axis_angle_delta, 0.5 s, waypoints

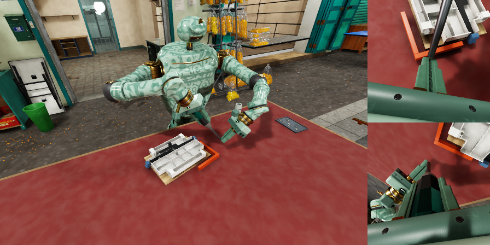R 563 -148 210, 14 55 -82, -66 -56 -49, 33. L 588 -51 85, -17 -66 -73, -97 25 0, 2. Base. Camera 1079 -452 598, -77 32 -55, 41 91 -5

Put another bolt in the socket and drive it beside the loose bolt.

right position: 0.0 0.0 0.0; rotation: 0.15 0.55 -0.82 21.0; gripper: 0.0
left position: -0.1 -0.1 0.1; rotation: -0.99 0.14 -0.10 0.2; gripper: 0.0
